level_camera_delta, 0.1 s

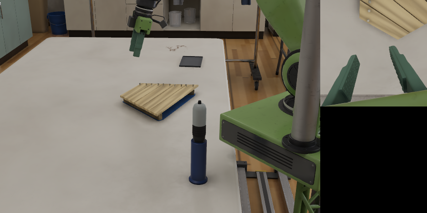R -102 459 1572, -25 97 -4, 26 2 -96, 56. Base. Camera 1381, -1 39 92, 100 2 0

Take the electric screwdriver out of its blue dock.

R492468496500485498499 B500500500
